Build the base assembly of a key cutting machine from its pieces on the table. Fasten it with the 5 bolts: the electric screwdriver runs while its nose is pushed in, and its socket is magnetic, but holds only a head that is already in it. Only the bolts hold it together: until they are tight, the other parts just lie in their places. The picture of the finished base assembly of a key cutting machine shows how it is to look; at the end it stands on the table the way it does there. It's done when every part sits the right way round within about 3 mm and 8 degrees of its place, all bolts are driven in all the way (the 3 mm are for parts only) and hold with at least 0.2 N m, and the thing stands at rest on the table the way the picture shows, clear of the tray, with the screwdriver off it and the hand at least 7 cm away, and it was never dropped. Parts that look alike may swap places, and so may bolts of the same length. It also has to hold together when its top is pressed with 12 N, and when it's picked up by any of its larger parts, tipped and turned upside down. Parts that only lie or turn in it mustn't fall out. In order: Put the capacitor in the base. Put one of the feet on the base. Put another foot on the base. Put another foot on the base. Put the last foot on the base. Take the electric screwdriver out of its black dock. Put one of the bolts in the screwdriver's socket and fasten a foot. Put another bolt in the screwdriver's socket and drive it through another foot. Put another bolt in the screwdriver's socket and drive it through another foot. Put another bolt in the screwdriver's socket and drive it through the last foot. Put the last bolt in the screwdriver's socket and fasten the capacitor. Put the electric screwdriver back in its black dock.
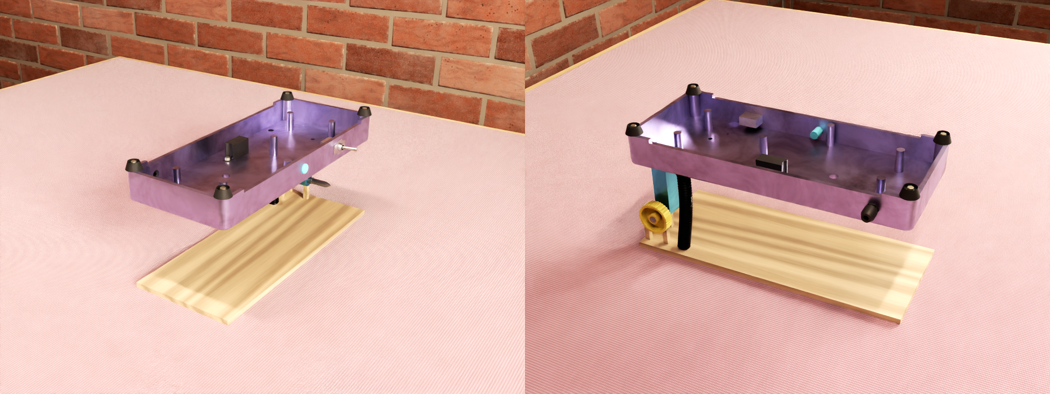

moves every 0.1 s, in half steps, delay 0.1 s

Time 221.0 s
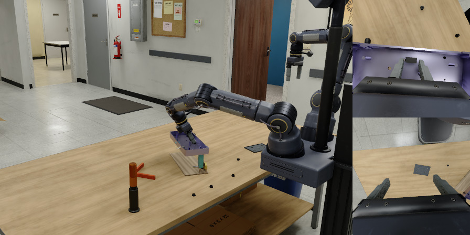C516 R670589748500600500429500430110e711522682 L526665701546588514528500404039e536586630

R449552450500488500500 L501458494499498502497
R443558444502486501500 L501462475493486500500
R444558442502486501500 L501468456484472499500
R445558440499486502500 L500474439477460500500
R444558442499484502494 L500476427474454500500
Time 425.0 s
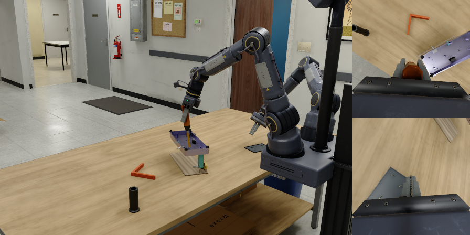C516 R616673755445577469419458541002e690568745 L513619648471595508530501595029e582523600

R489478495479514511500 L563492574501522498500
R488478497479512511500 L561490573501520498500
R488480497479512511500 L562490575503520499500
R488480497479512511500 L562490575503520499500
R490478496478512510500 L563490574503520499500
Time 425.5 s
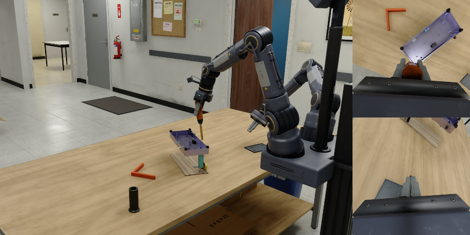C516 R613668755433564463429460558002e695572747 L530618669475596514547500588029e584522605

R490478496478510510500 L563490574503520499500
R488480497477510511500 L562490575503522499500
R488480497477510511500 L560492574503522499500e513502543
R489478495476508509500 L563492577503520499500
R490478494476508509500 L561488573503520502500
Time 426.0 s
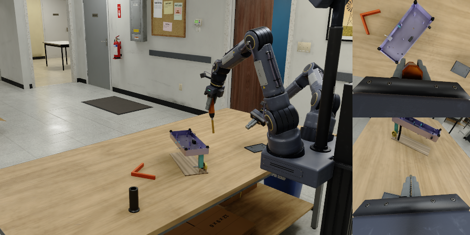C516 R609663755423548458440468573002e698577748 L547616690479596520564498577029e587523614

R489478495476508509500 L561486573503522502500
R489478498478508510500 L559486572504522500500
R489478495476506509500 L560486574504522500500
R490480494476506509500 L560486574503522502500
R490480496476506509500 L560484574505522503500
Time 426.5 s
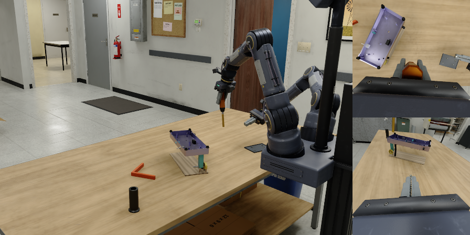C516 R606657754417532454447482583002e700582749 L563613711482595527578497563029e590525626

R490480496476504509500 L559484572505520503500
R490480496479502508500 L560484574505522503500
R489482495481502507500 L558484573505522503500
R485482493482502506500 L563484574505522503500
R483486490488502504500 L564484572505522503500
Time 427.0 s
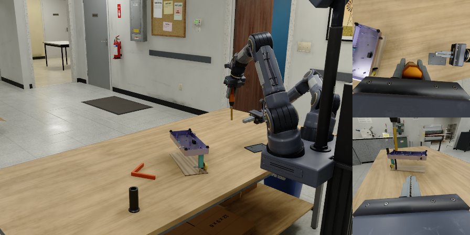C516 R604652754414516452451496587002e700588750 L579610732486593534589498545029e595529638

R482488487493502503500 L563484574505522503500
R484492488 L560484570505520503500
R487494490 L555488564505518503500
R491494492 L534504540505512503500
R493494493 L516518517
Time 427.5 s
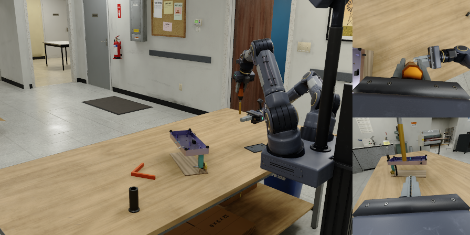C516 R599650752413511452452501588002e698589751 L596607752490591539596499527029e600537652

L504512500502502501500
L500502496
hold
hold
hold
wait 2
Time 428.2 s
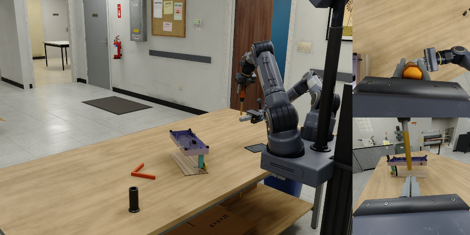C516 R599650751413511452452501588002e698589751 L598609755490591541597500524029e601539654

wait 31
L499498497
L499506497
L499516497
L499516497
L499512497
L499506494
